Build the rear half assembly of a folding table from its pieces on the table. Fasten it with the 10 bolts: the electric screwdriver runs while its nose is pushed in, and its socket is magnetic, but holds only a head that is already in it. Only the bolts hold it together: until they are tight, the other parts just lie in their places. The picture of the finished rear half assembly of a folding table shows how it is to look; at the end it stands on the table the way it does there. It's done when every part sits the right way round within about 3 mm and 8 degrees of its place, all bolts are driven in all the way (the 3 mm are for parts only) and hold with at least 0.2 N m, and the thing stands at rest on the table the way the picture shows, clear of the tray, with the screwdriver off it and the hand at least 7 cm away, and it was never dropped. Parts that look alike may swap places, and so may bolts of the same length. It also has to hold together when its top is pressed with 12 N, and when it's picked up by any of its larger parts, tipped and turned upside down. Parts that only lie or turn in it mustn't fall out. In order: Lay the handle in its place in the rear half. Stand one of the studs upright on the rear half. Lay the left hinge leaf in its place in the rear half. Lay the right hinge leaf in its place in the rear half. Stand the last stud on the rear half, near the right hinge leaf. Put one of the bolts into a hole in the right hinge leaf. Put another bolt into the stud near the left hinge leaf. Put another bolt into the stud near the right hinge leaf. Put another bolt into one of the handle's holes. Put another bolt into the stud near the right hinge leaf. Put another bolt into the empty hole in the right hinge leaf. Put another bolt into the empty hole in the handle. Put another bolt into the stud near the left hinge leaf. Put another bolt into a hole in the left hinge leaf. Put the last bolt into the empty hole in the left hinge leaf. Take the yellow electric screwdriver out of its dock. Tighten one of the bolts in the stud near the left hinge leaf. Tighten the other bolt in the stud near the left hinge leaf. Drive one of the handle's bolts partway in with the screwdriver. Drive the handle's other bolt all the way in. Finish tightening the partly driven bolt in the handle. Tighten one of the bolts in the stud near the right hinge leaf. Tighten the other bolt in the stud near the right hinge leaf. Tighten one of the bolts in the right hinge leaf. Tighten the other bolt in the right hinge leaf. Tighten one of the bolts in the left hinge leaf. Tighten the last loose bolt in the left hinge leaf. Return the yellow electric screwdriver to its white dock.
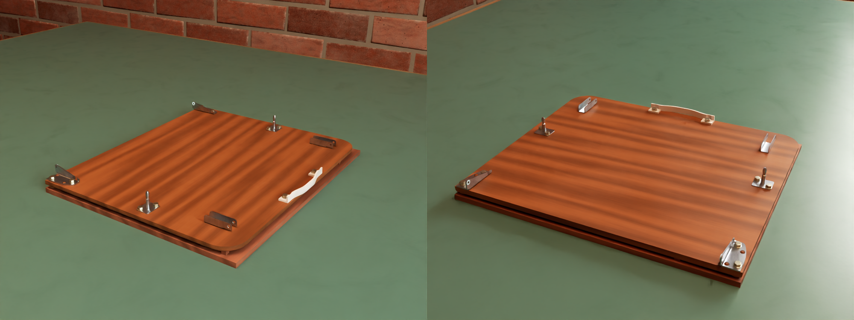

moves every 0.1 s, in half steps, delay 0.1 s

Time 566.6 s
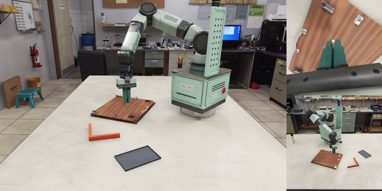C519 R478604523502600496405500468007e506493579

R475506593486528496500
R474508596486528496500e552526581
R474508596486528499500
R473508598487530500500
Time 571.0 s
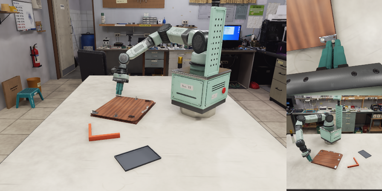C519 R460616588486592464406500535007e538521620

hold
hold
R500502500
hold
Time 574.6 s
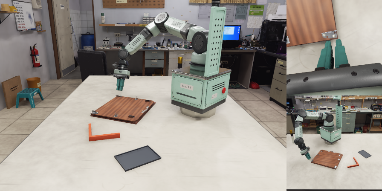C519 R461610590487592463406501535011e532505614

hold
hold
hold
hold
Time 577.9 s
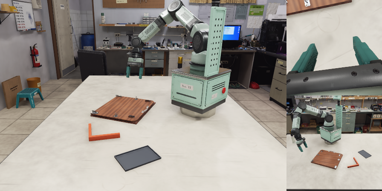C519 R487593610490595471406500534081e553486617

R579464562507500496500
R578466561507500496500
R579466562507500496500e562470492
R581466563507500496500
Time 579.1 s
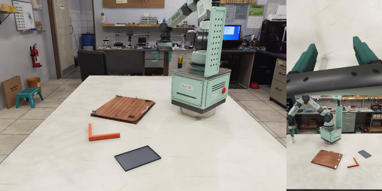C519 R539571650497599488406501535081e591469611

R584474568508500498500e539500493
R583476567509500495500
R578480561509500495500
R576480561508500498500e531510499
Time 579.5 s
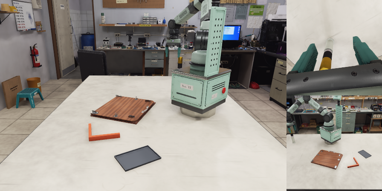C519 R557566664499600494406501534081e599469609

R568482555505500497500
R555486543505500497500
R542490532505500497500
R527494522
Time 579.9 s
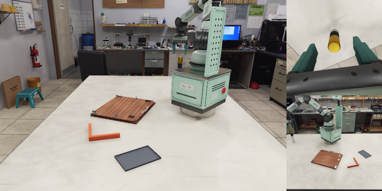C519 R571562675500600498406501535081e604471610

R514496513502500499500
hold
hold
R500500500
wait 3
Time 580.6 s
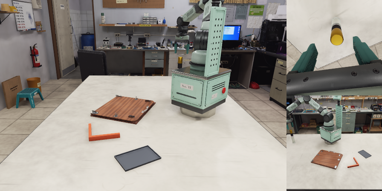C519 R574562677501600499406501535081e605472610

Re479486495
Re462478493
Re458478493
R500500500e458480493
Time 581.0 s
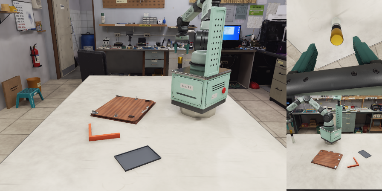C519 R574562677501600499406501535081e601469609

Re458482493
Re459486495
Re466490496
hold
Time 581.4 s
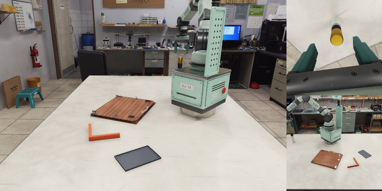C519 R574562677501600499406501535081e592466608

hold
hold
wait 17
R498510501
R496526505
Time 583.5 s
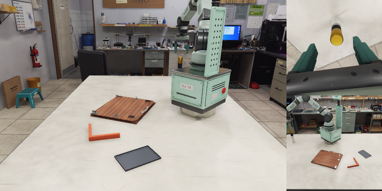C519 R574562677501600499406501535081e590465608

R494542506
R496552505
R498558501
R500560500
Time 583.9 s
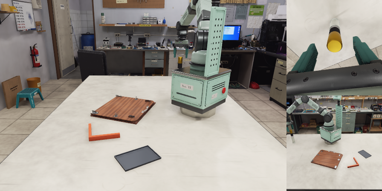C519 R573571678501600499406501535081e589469611

R500558500
R499550498
R501540497
R502530499
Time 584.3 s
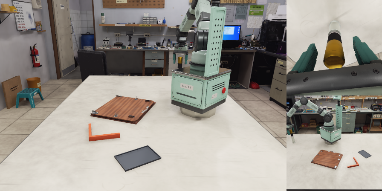C519 R573583678501600499406501535081e589475615

R501516502
R500506500
hold
hold
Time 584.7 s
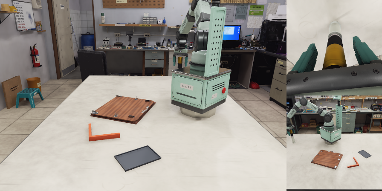C519 R573586678501600499406501535081e588477617

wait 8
R500500500500500500460
R500500500500500500460
R500500500500500500460
R500500500500500500460
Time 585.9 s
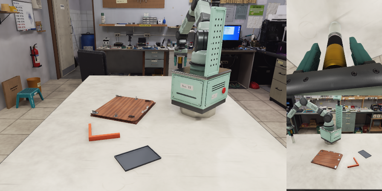C519 R573586678501600499406501535059e588477617

R500500500500500500460
R500500500500500500460
hold
hold
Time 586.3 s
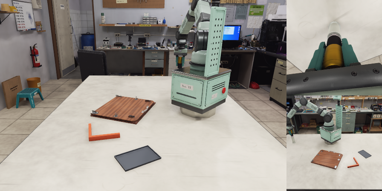C519 R572586678500600500406501534035e588477617

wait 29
R504498500
R504482500
R504460500
R501432502
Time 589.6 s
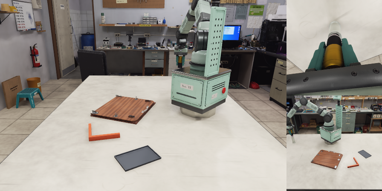C519 R573584678501600499406501535035e589476616

R498410501
R500400500
R499400498e506460465
R485414485
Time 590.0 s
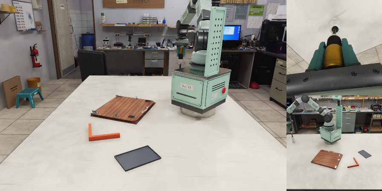C519 R573565678501600500406501535035e588468610

R469434467
R449468448
R436490432
R431504426
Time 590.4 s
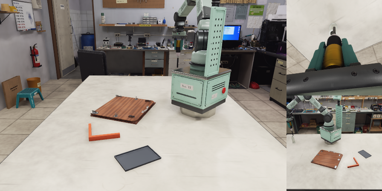C519 R564554669501600500406501535035e586459602

R430506424
R432506423
R433506422e477476465
R433508422
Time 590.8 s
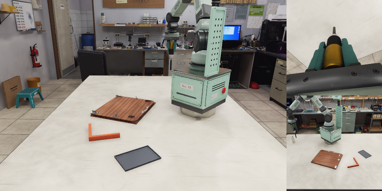C519 R549556653501600500406501535035e579452593

R436510423
R434510419
R437510420
R437514420
